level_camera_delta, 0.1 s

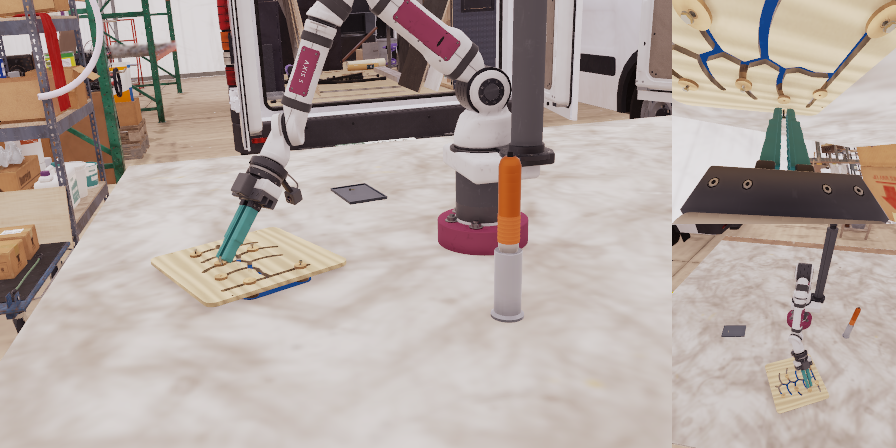R -209 380 1044, -46 76 -46, 66 -5 -75, 6. Camera 443, -2 31 95, 100 6 0

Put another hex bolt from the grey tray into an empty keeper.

R497507496499499502497
